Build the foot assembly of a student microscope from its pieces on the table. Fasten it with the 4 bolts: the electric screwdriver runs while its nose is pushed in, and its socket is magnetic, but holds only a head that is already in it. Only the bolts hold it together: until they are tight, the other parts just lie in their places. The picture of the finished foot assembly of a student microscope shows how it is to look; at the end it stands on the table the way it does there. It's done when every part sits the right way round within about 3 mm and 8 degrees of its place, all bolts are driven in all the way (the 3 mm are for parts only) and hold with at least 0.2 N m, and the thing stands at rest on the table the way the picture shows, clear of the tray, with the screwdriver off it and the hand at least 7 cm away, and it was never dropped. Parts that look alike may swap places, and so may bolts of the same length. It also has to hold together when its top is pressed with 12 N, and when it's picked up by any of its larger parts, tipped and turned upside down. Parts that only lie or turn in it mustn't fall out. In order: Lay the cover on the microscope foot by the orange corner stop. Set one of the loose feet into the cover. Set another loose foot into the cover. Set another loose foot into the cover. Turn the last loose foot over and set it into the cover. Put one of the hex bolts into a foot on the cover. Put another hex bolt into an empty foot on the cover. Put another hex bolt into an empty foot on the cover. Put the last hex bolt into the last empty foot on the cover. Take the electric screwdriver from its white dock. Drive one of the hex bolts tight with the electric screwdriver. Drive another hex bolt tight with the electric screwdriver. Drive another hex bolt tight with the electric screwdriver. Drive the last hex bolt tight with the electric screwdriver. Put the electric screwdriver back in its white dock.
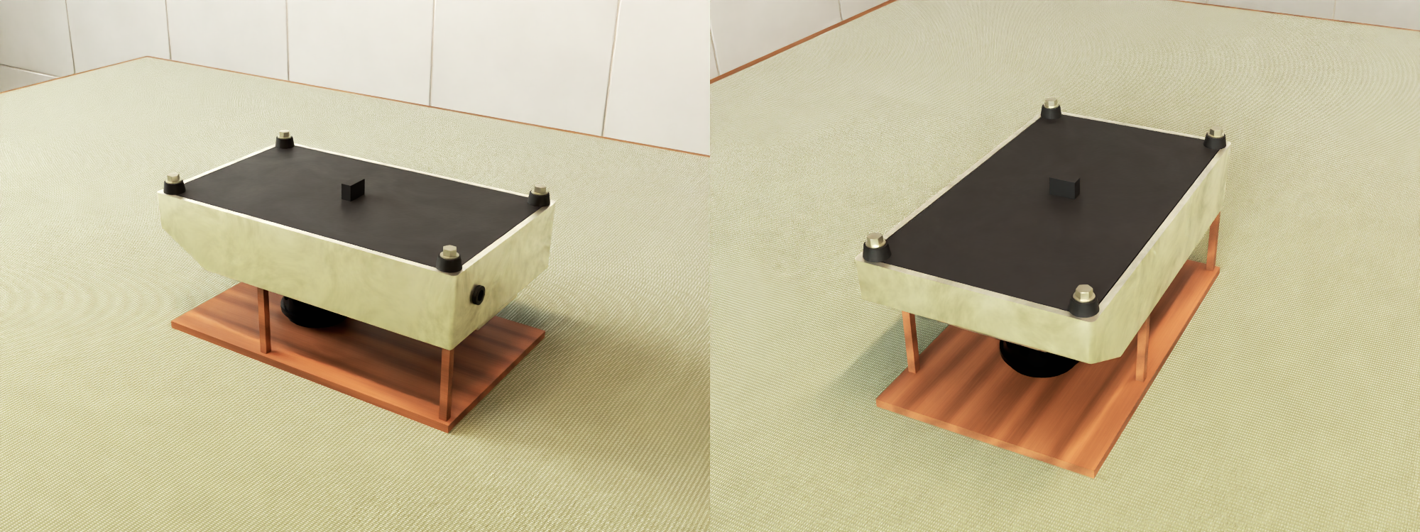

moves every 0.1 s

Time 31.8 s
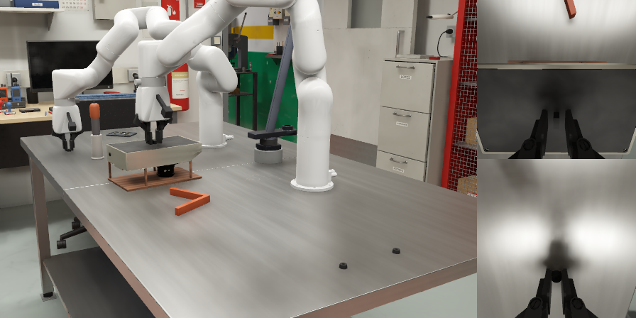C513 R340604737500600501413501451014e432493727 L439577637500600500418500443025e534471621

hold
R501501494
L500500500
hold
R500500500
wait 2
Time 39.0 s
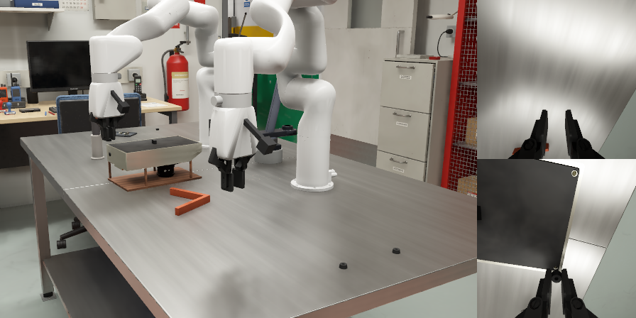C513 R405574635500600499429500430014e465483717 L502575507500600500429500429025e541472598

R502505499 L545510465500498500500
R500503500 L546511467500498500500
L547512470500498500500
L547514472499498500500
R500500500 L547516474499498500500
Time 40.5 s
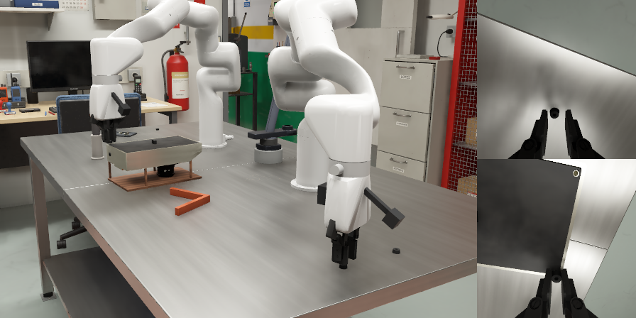C513 R405575634500600499429500430014e465483717 L553601479500600500435500424025e542487570

hold
L499500501
hold
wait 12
R500501499
R501502499
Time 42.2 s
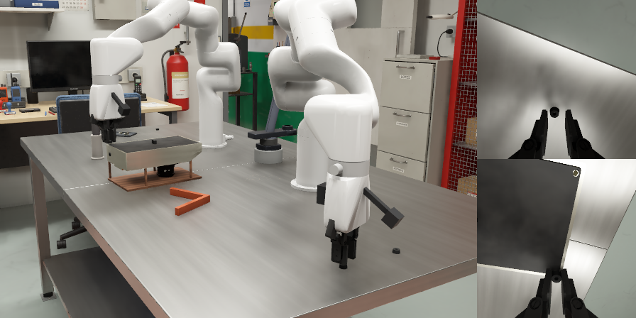C513 R405575634500600499429500430014e465483717 L553601479500600500435500424025e542487570

R501503499501500501500
R500503500501500501514
R500502500500500500511
hold
hold
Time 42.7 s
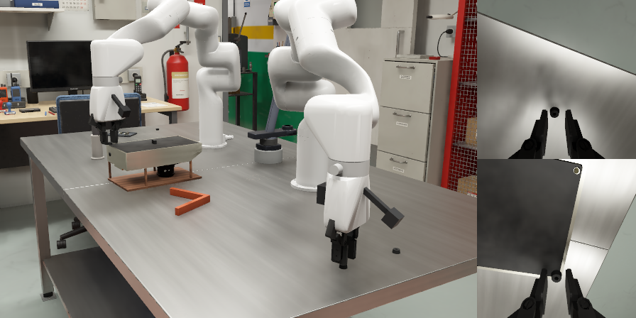C513 R405576634500600500429500430025e466483717 L553601479500600500435500424025e542487570

hold
hold
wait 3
Re490498506
hold
hold
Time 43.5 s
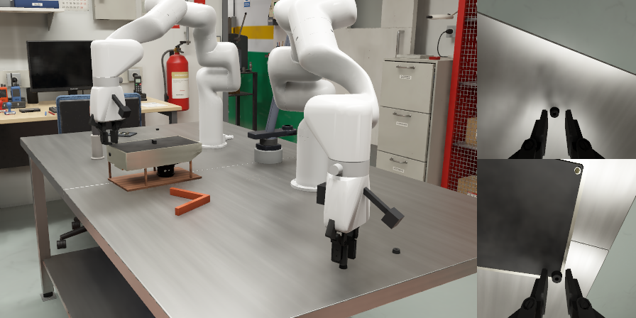C513 R405576635500600500429500430025e463483718 L553601479500600500435500424025e542487570

hold
hold
hold
hold
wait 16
L500504500
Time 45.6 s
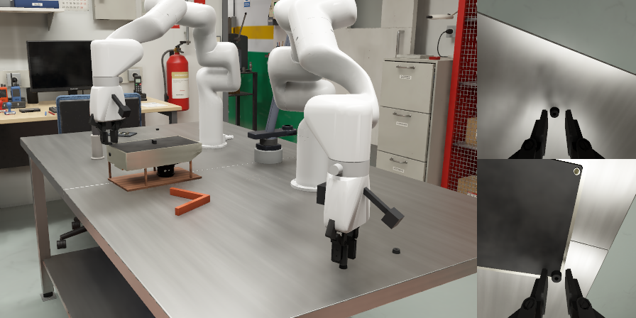C513 R405576634500600500429500430025e463483718 L553601479500600500435500424025e542487570

L501509501500499500500
L501511502
L501508502500500500485
hold
hold
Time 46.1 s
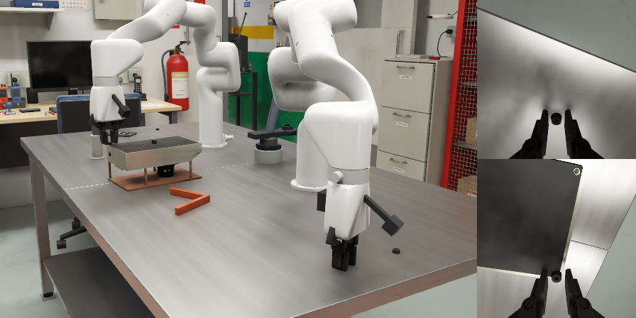C513 R405576634500600500429500430025e463483718 L553605480500600500435500424019e542488569

hold
hold
hold
hold
L500500500500500500490
hold
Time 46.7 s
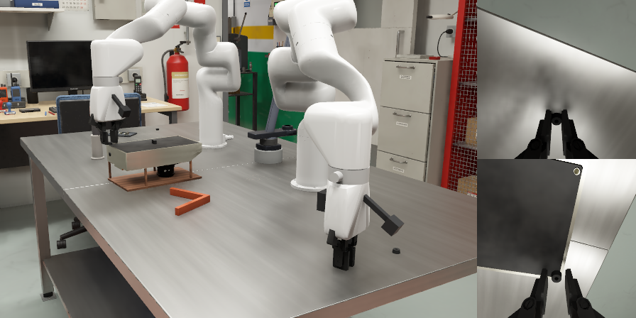C513 R405576634500600500429500430025e463483718 L553605480500600500435500424014e542488569

hold
hold
hold
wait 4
Le517496499
hold
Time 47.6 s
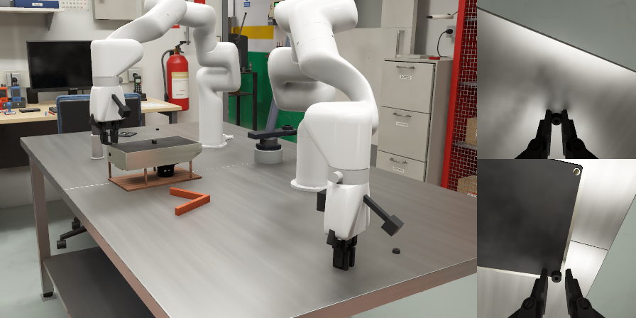C513 R405576634500600500429500430025e463483718 L553605480500600500435500424014e544488569

hold
L497500500
hold
hold
hold
L500500500
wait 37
R500499500 L501499500
R500494500 L501494500
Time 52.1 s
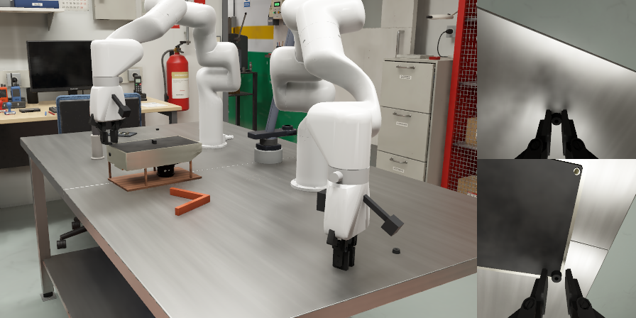C513 R405576634500600500429500430025e463483718 L553605480500600500435500424014e546487569

R500488502 L499488501
R500483514 L490479504
R500484529500501500500 L479474510500501500500
R500487543500502500500 L466472516500502500500
R502491552 L459476523501502499500
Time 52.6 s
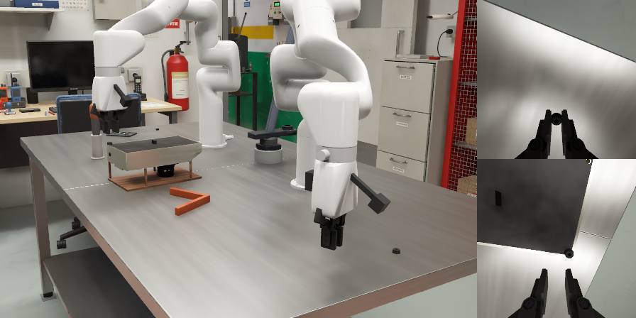C513 R405569645499600499428499431025e465476728 L546594484500600499435499424014e545481577

R501494555500502500500 L454480527501503499500
R501495556 L454482528500503500500
R502496558501502500500 L455483531500503500500
R501497558501502500500 L454485534501503500500
R501498556501502499500 L456487536
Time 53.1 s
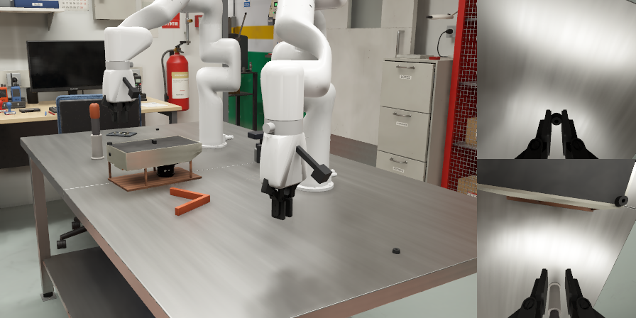C513 R406567674499600499426499433025e468468752 L522585499500600500431500428014e544474590

R500499556500502499500 L458487537500502500500
R500499556500502500500 L459488538500503500500
R500500556501502500500e511504548 L459488539500503500500
R501499556501502500500 L461490541501502500500
R501500557 L462490542501502500500
